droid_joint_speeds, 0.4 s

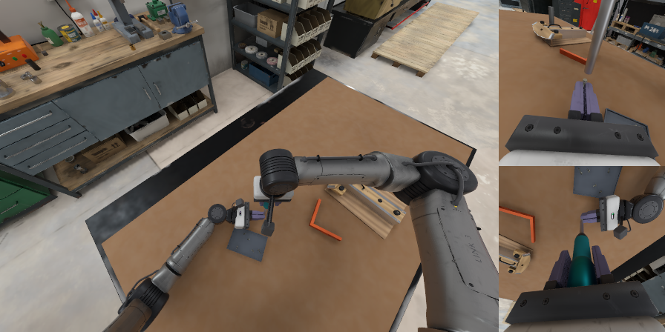R joints 81 28 -85 123 83 -96 94, 391 -58 285, 2 0 -100, 0 100 0, 34. L joints 9 14 -37 92 97 -54 96, 391 -47 75, 0 -99 -13, -100 0 0, 2. Torso joints 388. Base. Head 0 60. Camera 227 0 760, 50 0 -87, 0 -100 0

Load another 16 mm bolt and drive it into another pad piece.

[-0.01, 0.00, -0.01, 0.00, -0.02, 0.01, 0.00, 1.00, 0.00, 0.00, 0.00, 0.00, 0.00, 0.00, 0.00, 1.00, 0.000, 0.000, 0.000, 0.000, 0.00, 0.00]
